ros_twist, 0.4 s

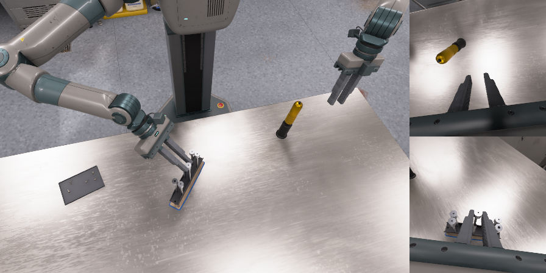R 600 -175 182, 46 53 -71, 76 -65 0, 18. L 524 371 262, 22 -13 -97, 2 99 -13, 30. Camera 922 -217 922, -48 15 -87, 25 97 3

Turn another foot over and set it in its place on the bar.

right_twist: {linear: {x: -0.001, y: 0.000, z: -0.025}, angular: {x: 0.00, y: 0.00, z: 0.00}}
right_gripper: {position: 0.000}
left_twist: {linear: {x: 0.000, y: 0.000, z: 0.000}, angular: {x: 0.00, y: 0.00, z: 0.00}}
left_gripper: {position: 0.030}
